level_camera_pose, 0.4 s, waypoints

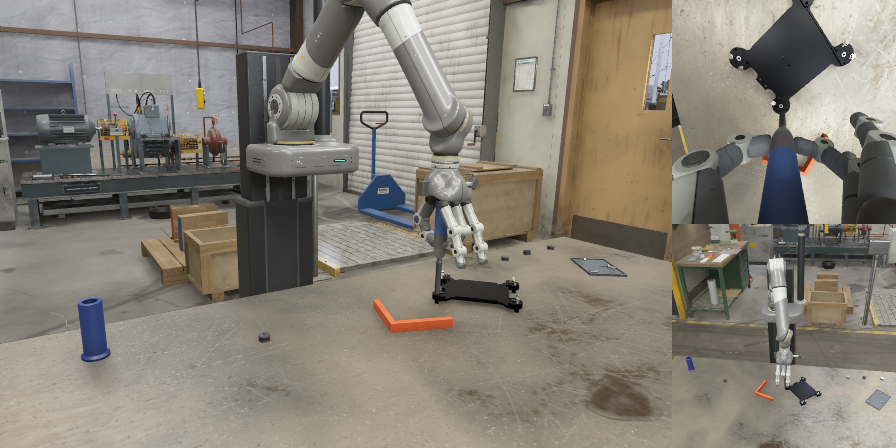R 235 291 1055, 0 100 -1, 50 -1 -87, 22, tips 0 -26 157, 30 95 177, 0 20 160, -30 95 176. Base. Camera 426, 0 22 98, 100 0 0
R559573514500600499550499413022t500500500i500500500m500500500r500500500 B500500500

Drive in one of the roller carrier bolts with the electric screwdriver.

R559574514500600499550500413008t500514494m500474484
